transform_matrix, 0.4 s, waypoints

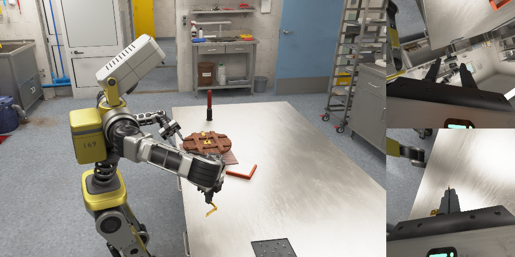R 359 -209 93, -3 14 -99, 91 41 3, 1. L 364 193 177, 13 -93 -35, 84 -8 54, 45. Base. Camera -93 -1189 926, 33 84 -42, 93 -37 -1
right matrix: -0.405 0.914 -0.031 0.359 0.903 0.405 0.144 -0.209 0.144 0.030 -0.989 0.093; gripper: 0.001
left matrix: 0.534 0.835 0.133 0.364 0.364 -0.085 -0.927 0.193 -0.763 0.544 -0.349 0.177; gripper: 0.045
base: 0.000 0.000 0.000

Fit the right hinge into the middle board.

right matrix: 0.054 0.998 -0.025 0.363 0.964 -0.046 0.260 -0.185 0.258 -0.038 -0.965 0.100; gripper: 0.002
left matrix: 0.767 0.641 -0.025 0.395 0.372 -0.476 -0.797 0.129 -0.523 0.602 -0.604 0.198
